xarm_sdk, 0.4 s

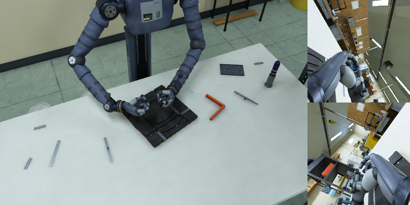R 490 -177 171, 0 95 30, 100 0 0, 12, tips 17 28 106, 17 66 108, 7 44 74, -10 40 66, -21 39 59. L 495 -131 176, 4 -90 43, -100 -6 -2, 2, tips 18 -35 106, 19 -59 108, 6 -45 63, -10 -43 56, -22 -42 51. Base. Camera 1434 -554 1369, -59 25 -77, 40 92 0
right.set_servo_cartesian([489.5, -177.0, 170.7, 0.1, -72.3, -90.2])
right.set_gripper_position(103)
right.move_thumb(17.2, 28.1, 106.1)
right.move_index(17.5, 65.9, 107.7)
right.move_middle(6.6, 43.6, 74.0)
right.move_ring(-10.3, 39.7, 66.1)
right.move_little(-21.0, 39.2, 59.3)
left.set_servo_cartesian([494.9, -130.6, 176.2, -2.6, -64.2, 95.7])
left.set_gripper_position(20)
left.move_thumb(17.9, -34.8, 106.1)
left.move_index(18.6, -59.1, 107.6)
left.move_middle(6.4, -44.9, 62.5)
left.move_ring(-10.4, -42.6, 56.0)
left.move_little(-21.8, -41.9, 51.2)
base.move(0.0, 0.0, 0.0)

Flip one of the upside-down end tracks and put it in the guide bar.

right.set_gripper_position(108)
right.move_thumb(17.1, 27.9, 106.1)
right.move_index(17.4, 65.4, 107.4)
right.move_middle(6.6, 43.7, 74.2)
right.move_little(-20.7, 39.1, 59.3)
left.set_servo_cartesian([494.4, -129.2, 199.0, -2.7, -64.2, 95.8])
left.set_gripper_position(0)
left.move_thumb(18.1, -41.5, 102.9)
left.move_index(19.6, -53.0, 104.5)
left.move_middle(6.4, -44.6, 63.1)
left.move_ring(-10.6, -42.4, 55.9)
left.move_little(-21.4, -41.9, 51.2)
